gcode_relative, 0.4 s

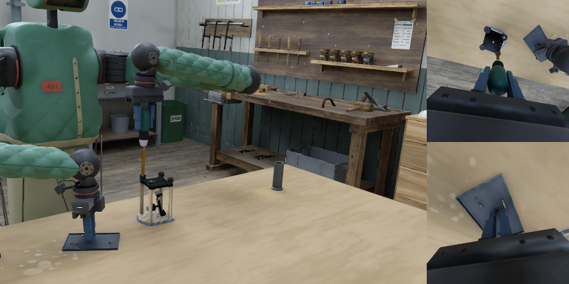R 635 -118 779, 5 5 -100, -72 69 0, 9. L 564 94 1068, -1 -1 -100, 4 -100 1, 34. Camera 1699 -584 1344, -74 63 -24, 64 77 5

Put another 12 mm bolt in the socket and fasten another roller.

T1 G91 G1 X-0.3 Y-0.7 Z-4.8 A0.0 B0.0 C0.0 S19.3
T2 G91 G1 X0.0 Y0.1 Z0.0 A0.0 B0.0 C0.0 S24.1
